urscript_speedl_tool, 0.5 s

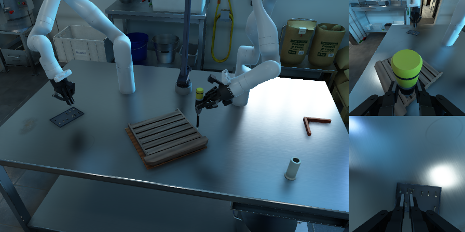R -533 810 1177, 24 97 -5, -55 10 -83, 8. L 116 697 989, -80 58 12, 15 1 99, 31. Camera 914, 0 61 79, 100 0 0

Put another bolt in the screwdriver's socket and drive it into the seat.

speedl(in_tool([-0.114, -0.012, 0.060, -0.18, -0.39, 0.15]), a=5) # right
rq_move(228) # right
speedl(in_tool([-0.034, 0.000, 0.021, 0.00, 0.00, 0.00]), a=5) # left
rq_move(254) # left
